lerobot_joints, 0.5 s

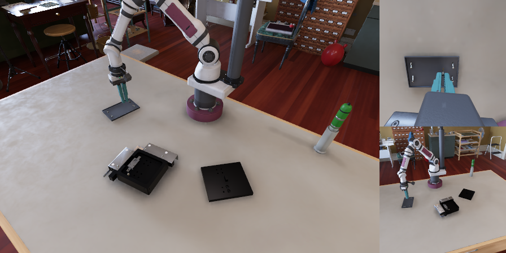R joints 57 38 111 -8 37 39, 207 -314 43, 1 1 -100, -96 28 -1, 6. Camera 693 424 652, -59 -43 -68, -60 80 1
{"j1.pos": 56.9, "j2.pos": 37.5, "j3.pos": 111.3, "j4.pos": -8.3, "j5.pos": 36.7, "j6.pos": 39.0, "grip.pos": 8}

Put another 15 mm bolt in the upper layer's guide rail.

{"j1.pos": 50.9, "j2.pos": 37.6, "j3.pos": 106.8, "j4.pos": 7.8, "j5.pos": 56.1, "j6.pos": 24.9, "grip.pos": 0}
